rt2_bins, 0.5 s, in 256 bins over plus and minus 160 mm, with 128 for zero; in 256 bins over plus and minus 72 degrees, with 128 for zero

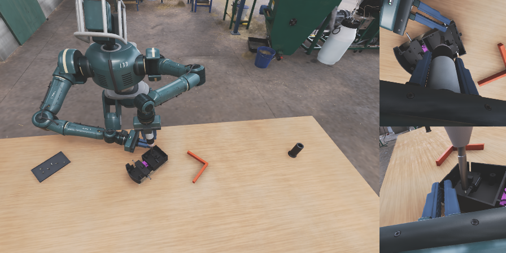R 440 164 67, 24 95 -21, 97 -25 0, 7. L 477 172 186, 0 0 -100, 1 100 0, 37. Base. Camera 1007 234 863, -64 15 -75, 15 99 6

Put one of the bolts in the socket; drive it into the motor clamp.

0 128 128 128 128 128 128 235 128 128 119 128 128 128 252 128 128 128
